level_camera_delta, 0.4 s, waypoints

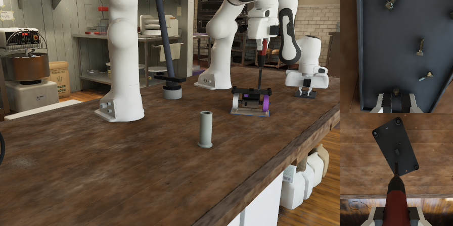R 365 115 1219, 1 100 0, 65 -1 76, 27. L 692 379 1517, 0 100 0, 95 0 -32, 11. Camera 396, 0 30 95, 100 0 0

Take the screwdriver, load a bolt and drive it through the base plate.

R500502500500500500473 L500503499499499500497
